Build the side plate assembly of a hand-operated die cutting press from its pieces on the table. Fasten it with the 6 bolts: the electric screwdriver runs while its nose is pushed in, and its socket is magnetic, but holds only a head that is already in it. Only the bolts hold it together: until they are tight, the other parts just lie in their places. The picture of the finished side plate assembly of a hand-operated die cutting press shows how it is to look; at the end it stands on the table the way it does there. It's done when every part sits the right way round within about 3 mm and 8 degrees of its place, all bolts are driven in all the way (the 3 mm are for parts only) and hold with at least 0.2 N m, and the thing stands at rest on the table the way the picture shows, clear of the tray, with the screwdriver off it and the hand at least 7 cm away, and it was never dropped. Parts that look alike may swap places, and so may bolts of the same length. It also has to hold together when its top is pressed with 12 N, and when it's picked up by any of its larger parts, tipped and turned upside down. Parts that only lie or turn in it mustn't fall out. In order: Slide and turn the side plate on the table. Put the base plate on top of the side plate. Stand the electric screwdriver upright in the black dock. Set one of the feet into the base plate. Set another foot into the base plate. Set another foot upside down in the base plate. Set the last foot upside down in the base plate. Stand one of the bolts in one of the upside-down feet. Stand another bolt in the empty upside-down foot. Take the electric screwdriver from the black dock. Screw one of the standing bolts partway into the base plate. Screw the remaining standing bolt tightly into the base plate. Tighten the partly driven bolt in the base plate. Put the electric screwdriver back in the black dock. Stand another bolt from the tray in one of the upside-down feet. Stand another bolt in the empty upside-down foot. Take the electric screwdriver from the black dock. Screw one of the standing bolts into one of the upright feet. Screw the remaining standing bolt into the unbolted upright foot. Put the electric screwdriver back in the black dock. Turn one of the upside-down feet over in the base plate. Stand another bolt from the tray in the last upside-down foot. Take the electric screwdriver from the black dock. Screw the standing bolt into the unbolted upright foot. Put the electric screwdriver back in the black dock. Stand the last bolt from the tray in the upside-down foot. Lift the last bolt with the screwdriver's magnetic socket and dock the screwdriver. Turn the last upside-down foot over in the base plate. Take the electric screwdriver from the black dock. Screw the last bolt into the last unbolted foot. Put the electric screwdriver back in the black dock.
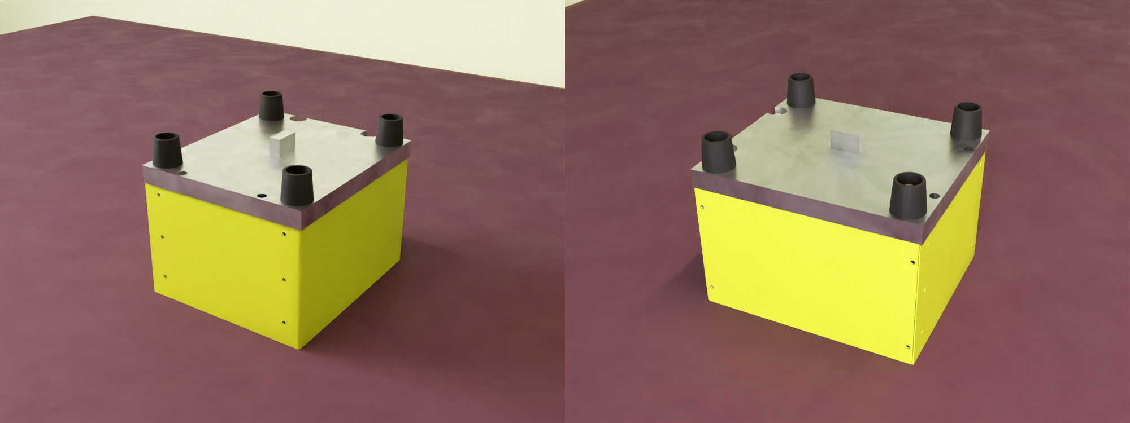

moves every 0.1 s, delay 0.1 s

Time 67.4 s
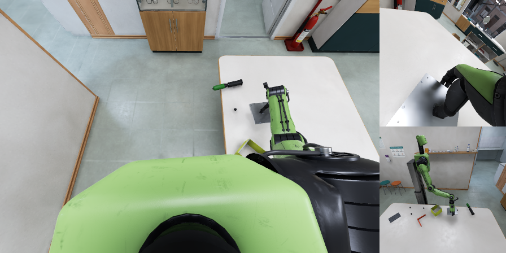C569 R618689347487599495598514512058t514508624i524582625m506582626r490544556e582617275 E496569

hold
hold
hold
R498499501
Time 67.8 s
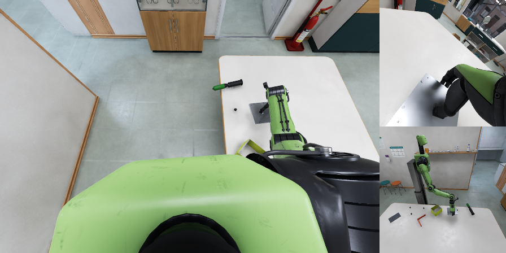C569 R618689346487599495598514512058t514508624i524582625m506582626r490544556e582617275 E496569

hold
hold
hold
R500498499
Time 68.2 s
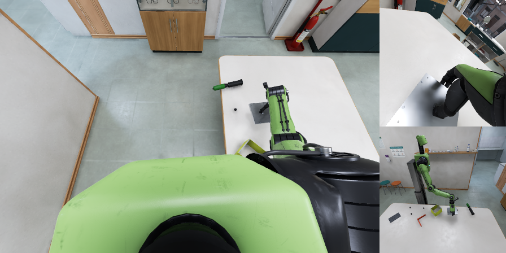C569 R618689346486599495598514512058t514508624i524582625m506582626r490544556e582617275 E496569

hold
R499498500
hold
hold
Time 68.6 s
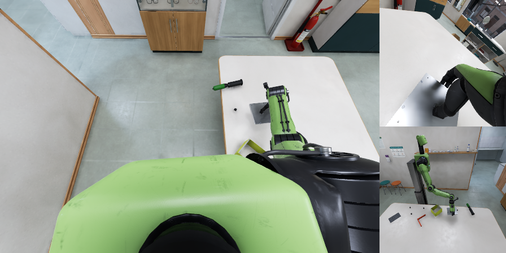C569 R618689346487599495598514512058t515508624i524582625m506582626r490544556e582617275 E496569

hold
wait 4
R499498500
hold
hold
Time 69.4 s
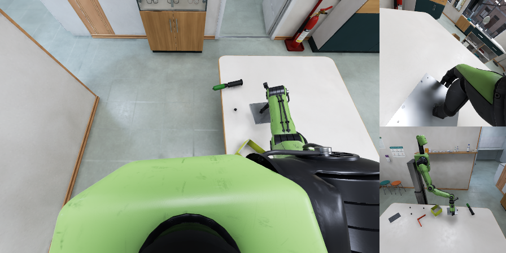C569 R618688346487599495598514512058t515508625i524582625m506582626r490544556e582617274 E496569

hold
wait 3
R499499501500500501500
hold
hold
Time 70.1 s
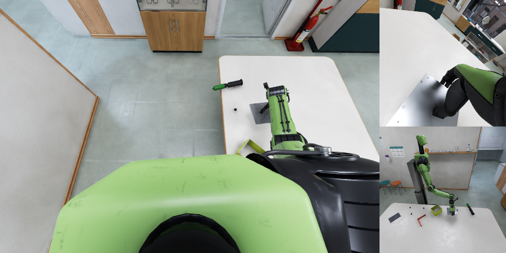C569 R619688346487599495598513512058t515508624i524582625m506582626r490544556e582617274 E496569

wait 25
E506499
E524498
E552495
E584492
E613489
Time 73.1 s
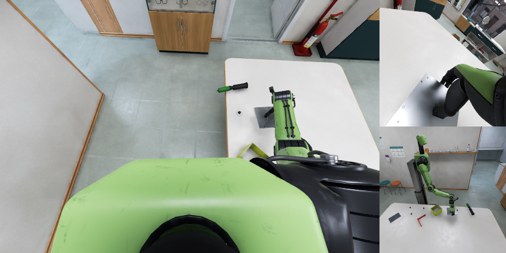C569 R627689335487599496599513504058t515508624i524582625m506582626r490544556e585618267 E501568

E637487
E654485
E663484
E662484
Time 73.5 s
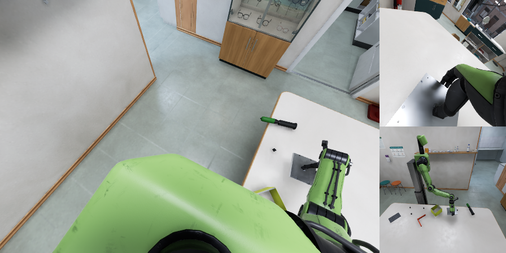C566 R661689256487599503587513453058t515508624i524582625m506582626r490544556e590618219 E532565

E652485
E635487
E610489
E579492
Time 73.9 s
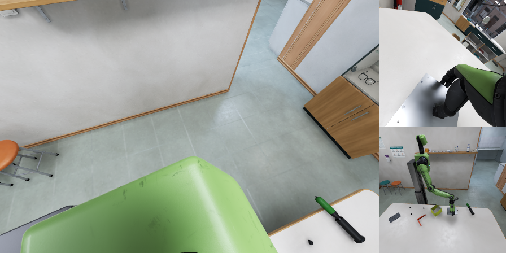C562 R639690151492599511539513409058t515508625i524582625m506582626r490544556e561619166 E570562

E545496
hold
hold
hold
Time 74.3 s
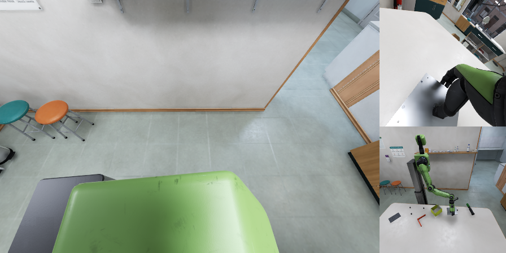C560 R612691117495599513513513402058t515508625i524582625m506582626r490544556e540620152 E585560

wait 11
E494500
E479500
E459500
E436500
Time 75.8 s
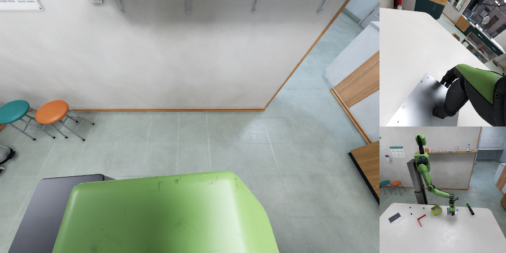C560 R614691119495599513515513402058t515508624i524582625m506582626r490544556e542620153 E584560

E413500
E391500
E371500
E354500
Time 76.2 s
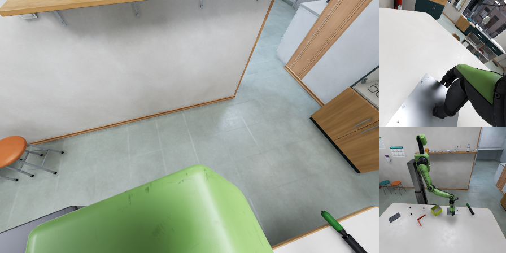C560 R645691162491599510546513412058t515508624i524582625m506582626r490544556e566620170 E566560

E340500
E328500
E320500
E315500
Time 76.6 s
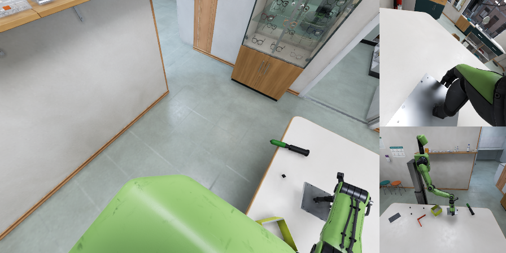C561 R659691266486599502590513459058t515508624i524582625m506582626r490544556e591620224 E528560

Ri498486498 E313500
E315500
E320500
R498498500m500487497 E329500
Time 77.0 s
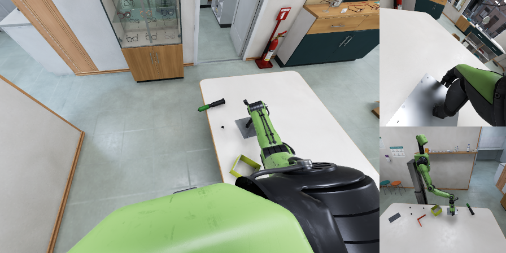C561 R587691370489599492592513536058t515508625i523582625m506582626r490544556e570620291 E482560

E341500
E356500
E373500
E393500
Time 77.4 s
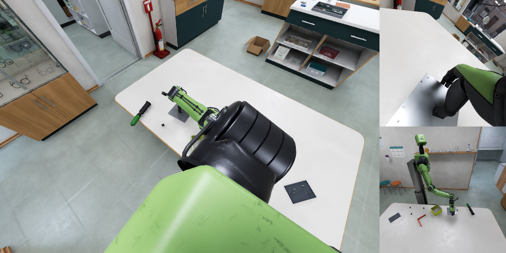C561 R478691393497599487547513587058t515509625i523582625m506582626r490544556e516620323 E441560

E415500
E439500
E463500
hold
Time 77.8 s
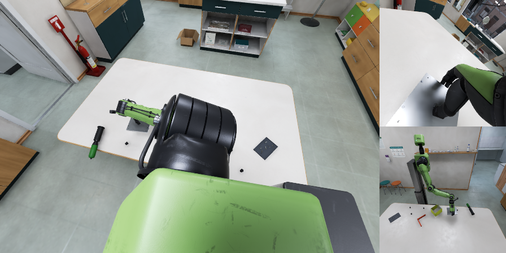C561 R416691371502599486508513599058t515509625i523582625m506582626r490544556e479620322 E418560

hold
hold
hold
hold
hold
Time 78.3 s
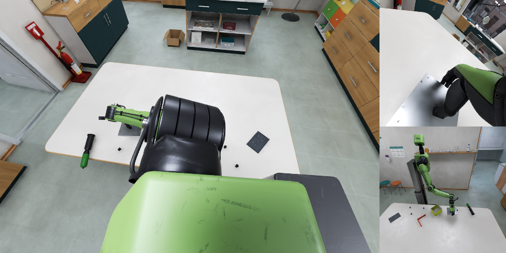C561 R408691366503599487502513599058t515509625i523582625m506582626r490544556e473620320 E414560

Ri500486499
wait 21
Ri498486498
hold
hold
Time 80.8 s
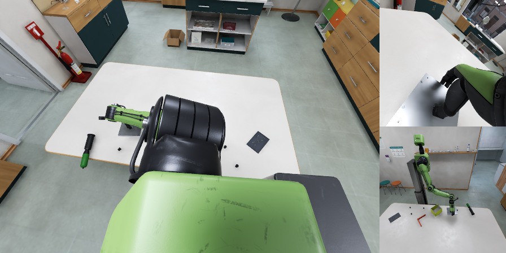C561 R408691366503599487502513599058t515509625i524582626m506582626r490544556e473620320 E414560

hold
hold
hold
hold
hold
hold
hold
hold
hold
hold
hold
hold
hold
hold
hold
hold
hold
Ri500486498
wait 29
Ri498486498
hold
hold
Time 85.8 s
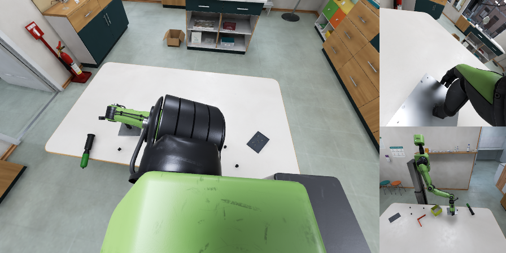C561 R408691366503599487502513599058t515508624i524582625m506582626r490544556e473620320 E414560

Ri499486499
hold
hold
hold
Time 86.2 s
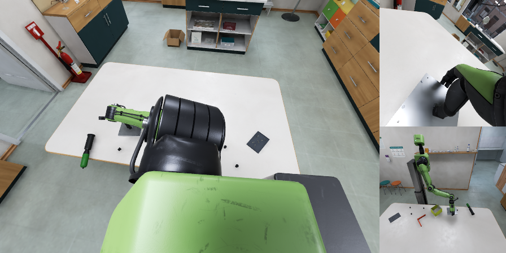C561 R408691366503599487502513599058t515509625i524582626m506582626r490544556e473620320 E414560

Ri499486498
hold
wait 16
E503500
E520502
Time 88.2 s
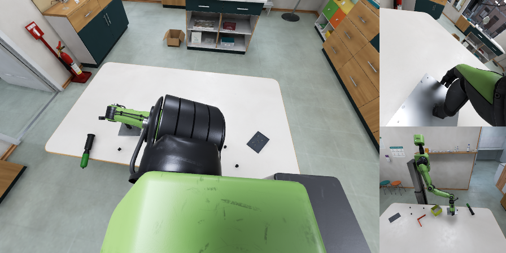C561 R408691366503599487502513599058t515509625i524582626m506582626r490544556e473620320 E414560

E549505
E584510
E613513
E630515
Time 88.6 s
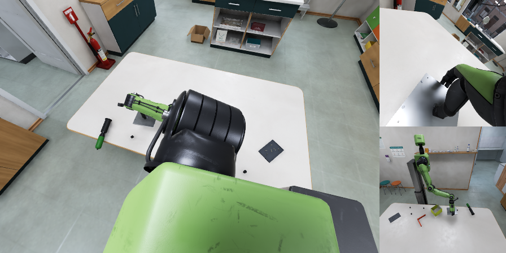C562 R439690383500599486524513596058t515509624i524582626m506582626r490544556e493619324 E427562

E632516
E617514
E587511
E551506
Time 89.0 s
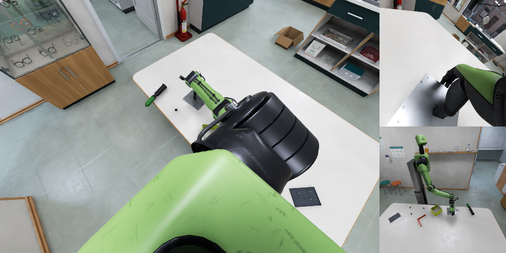C566 R525689394493599488570513570058t515509625i524582626m506582626r490544556e541618316 E458565

hold
hold
hold
hold
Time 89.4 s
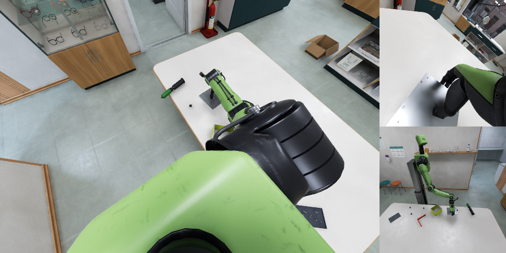C566 R544689390492599489578513561058t515509625i524582626m506582626r490544556e550618311 E465566

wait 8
R499495503500501501500
R501489508499504500500
R504479515499507500500
R506471520498510500500
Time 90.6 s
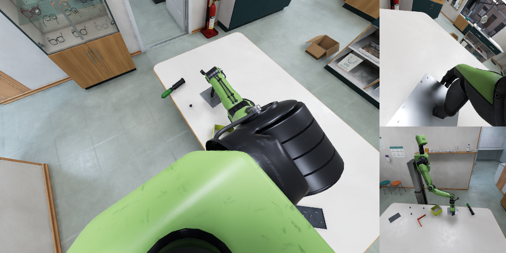C566 R545686393492599489580513558058t515508625i524582626m506582626r490544556e550617312 E465566

R509465522498513500500
R512462522498514500500
R515462518498513500500
R517463514498512500500
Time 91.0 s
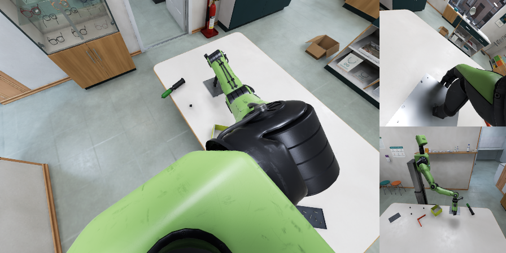C567 R550672401490599489590514542058t515509625i524582626m506582626r490544556e547609322 E465566

R515471509499509500500
R510479505500506500500
R505488502500503500500
hold
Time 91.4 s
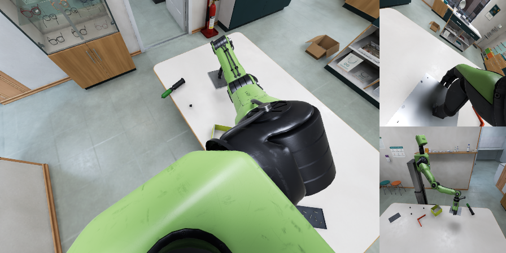C566 R556661405490599489594513530058t515509625i524582626m506582626r490544556e548602328 E465566

hold
hold
R499498500
R499500500
R499506500e499507501
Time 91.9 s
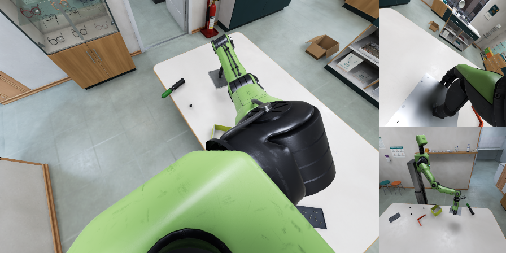C566 R556661405490599489595513530058t515508625i524582626m506582626r490544556e548602329 E465566

R499514500e499516501
R499521500e499523501
R499525501e499527502
R499528501e499530502
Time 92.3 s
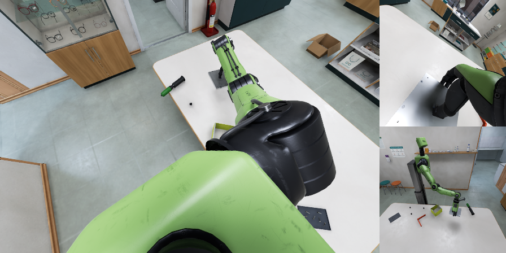C566 R556662405490599489594513530058t515508625i524582626m506582626r490544556e548601328 E465566

R499529501e499533502
R499529501e499535503
R498526501e500536503
R498521501e500533503
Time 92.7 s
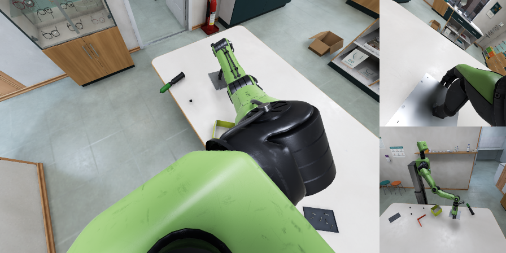C566 R556665405490599489594513531058t515508625i524582626m506582626r490544556e548601328 E465566

R499513502499501500500e500527504
R499505502e500518504
hold
hold
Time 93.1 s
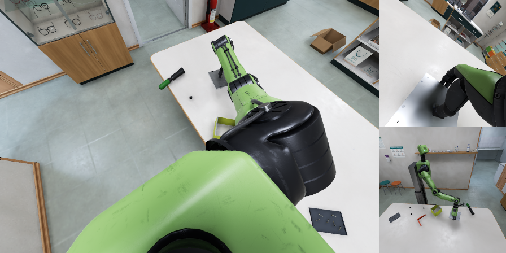C567 R556661405490599489595513530058t515508625i524582625m506582626r490544556e548601328 E465566

hold
hold
hold
R498502499500499501500
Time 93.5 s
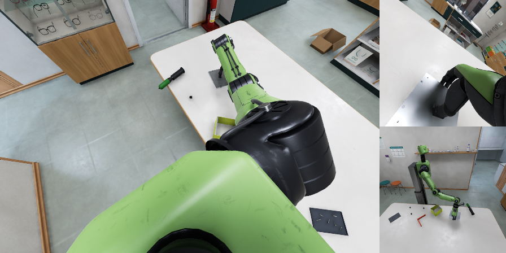C566 R556661405490599489595513530058t515508625i524582626m506582626r490544556e548602329 E465566

R496506497500497500500
R493513492500494500500
R490522486500491500500m500487498
R488529480500489500500
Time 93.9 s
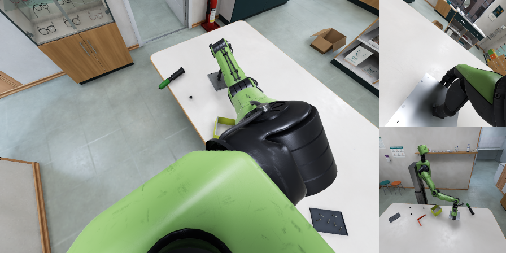C567 R554665402492599488593512535058t515509625i524582625m506582626r490544556e548604326 E465566

R487532475500487500500
R489530473500486500500
R493528472500486500500
R496522477500489500500
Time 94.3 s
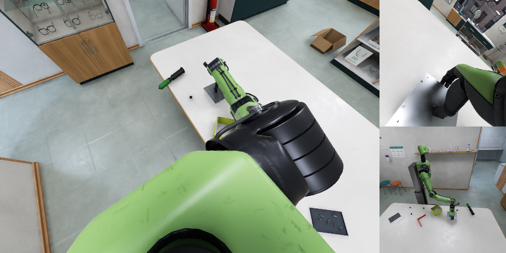C566 R550679392496599487584510553058t515509625i524582626m507582626r490544556e552614315 E465566

R497516483499493500500
R497508491499496501500
R497503497
hold
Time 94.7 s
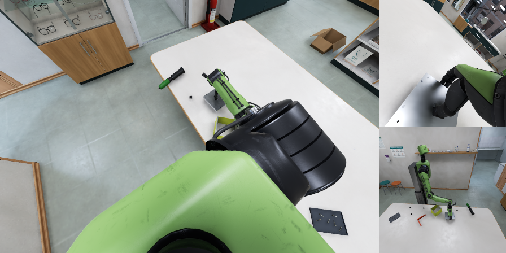C566 R550685385498599487579509561058t515509625i524582626m507582626r490544556e556619307 E465566

hold
hold
R498500500
R498502500
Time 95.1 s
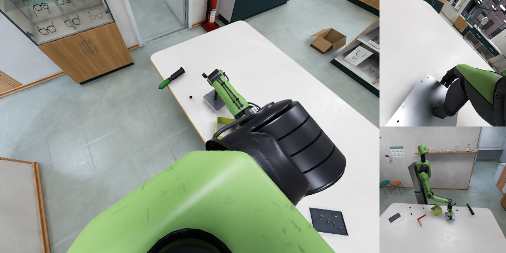C566 R550685385498599487579510561058t515509625i524582626m507582626r490544556e556619307 E465566

R499506500
R499510500499499502500
R498513500
R498512500500500502500
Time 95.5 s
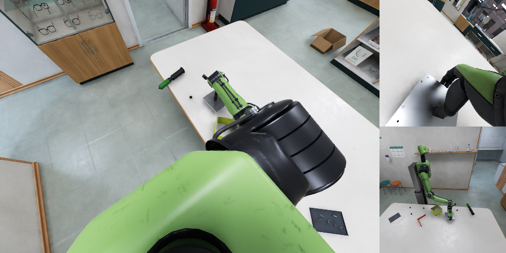C566 R550689385497599486578511561058t515509625i524582626m507582626r490544556e555619307 E465566

R499509500500500502500
R499505500m499486497
R499502500
hold
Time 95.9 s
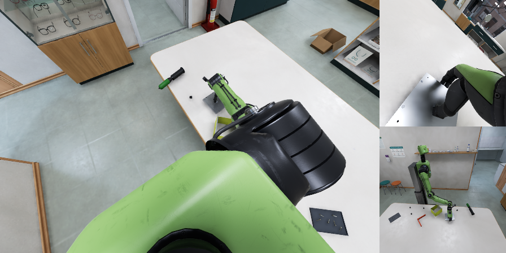C566 R550692385496599486578512561058t515509625i524582626m506582626r490544556e554619308 E465566

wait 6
Rt501527496
hold
hold
hold
hold
hold
R499500501
R500502502
hold
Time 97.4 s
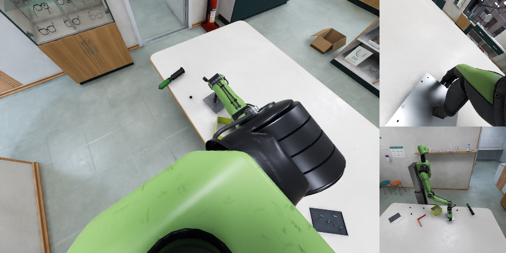C566 R550693385496599486578512561058t515508624i524582625m506582626r490544556e554619308 E465566

R498501501
R498502500m500487497
hold
R498502500499500501500
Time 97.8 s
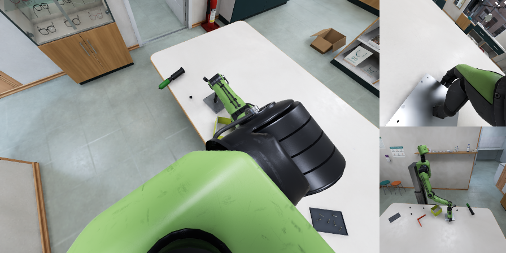C566 R551693386495599486578512561058t514508624i523581625m506581626r490544556e553619309 E465566

hold
hold
hold
R498503499500500501500t501521497i500490499m500490498
Rt500507500i500497500m500496500
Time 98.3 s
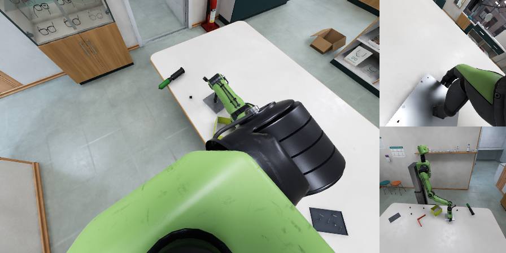C566 R551693386495599486578512561058t514508624i523582625m506582626r490544556e553619309 E465566

Rt500499500i500501500m500501500
Rt500498500i500502500m500502500
Rt500497500i500503500m500503500
Rt500496500i500504500m500503500
Rt500495500i500509500m500509499r500498504
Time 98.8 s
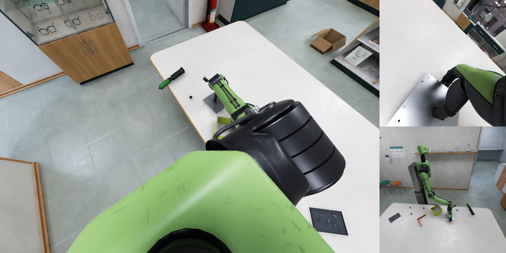C566 R551694386495599486578512561064t514505624i523584625m506585626r490544556e553619309 E465566

Rt501497500i501509500m500506499r500497506
R500503500i501509500r500498507
Ri501508499r500499506
Ri501508499
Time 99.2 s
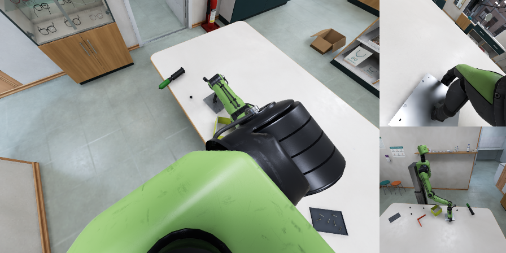C566 R550693386495599487578512561074t515502624i523589626m506592625r490541562e553619309 E465566

R501501500499500500500r500500503
R500499500
R499494501499500499500r500500501
R498487500499501498500i500496500
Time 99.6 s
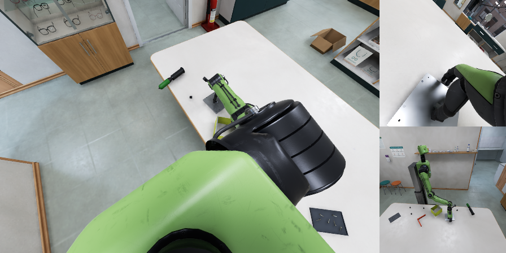C566 R550693386495599486578512561077t515502624i524597625m506592625r490541566e553619308 E465566

R499481500499501498500i500495501
R499479500499501497500
R499482501498501498500
R500487501
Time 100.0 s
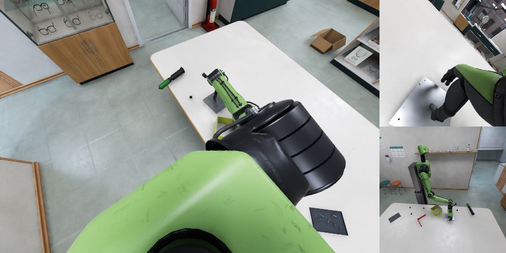C566 R550685386498599485579511560075t515502624i524592626m506592625r490540566e555618309 E465566

hold
R500498499500500500500
hold
hold
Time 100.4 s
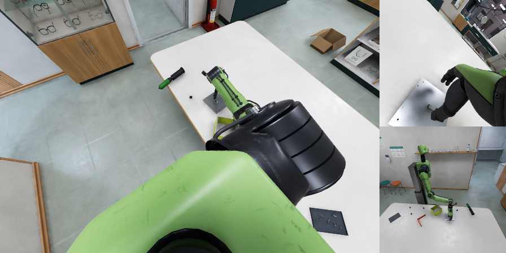C566 R550683386499599484580510559075t515502624i524592626m506592625r490540566e555618309 E465566

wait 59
R500499501
R500495503502501500500
R500488506505503501500
R499479509509505501500
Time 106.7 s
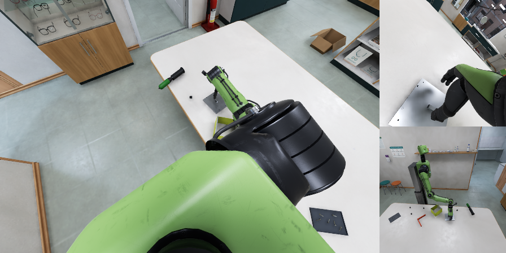C566 R550682387499599485580510559075t515502624i524592626m506592625r490540566e555618309 E465566

R498471511512506502500i500501500m500501500
R498468512513506503500
R497470510512506503500
R497476507510505503500
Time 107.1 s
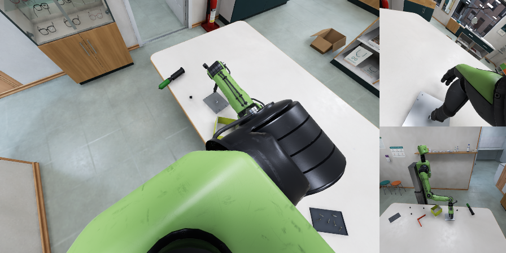C566 R549671392495600501584503553076t515502624i524592626m506592625r490540566e560616309 E465566

R497484503506503502500
R499493501503501501500
hold
R500500500500500500500
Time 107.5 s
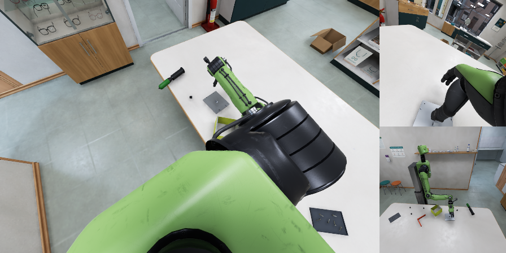C566 R548664394493599512587500549076t515502624i524592626m506592625r490540566e563615308 E465566

hold
hold
R501500499 B507500495
R507501498500502499500 B521500484
R514502498500504498500 B536499472
